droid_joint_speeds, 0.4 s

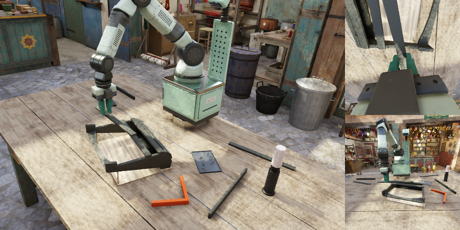R joints 28 42 24 109 -28 35 -74, 454 -113 160, 0 0 -100, 100 -6 0, 23. Camera 998 838 713, -63 -62 -47, -71 70 5

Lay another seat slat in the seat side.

[-0.47, 0.03, -0.15, 0.01, 0.11, -0.10, 0.68, 0.90]
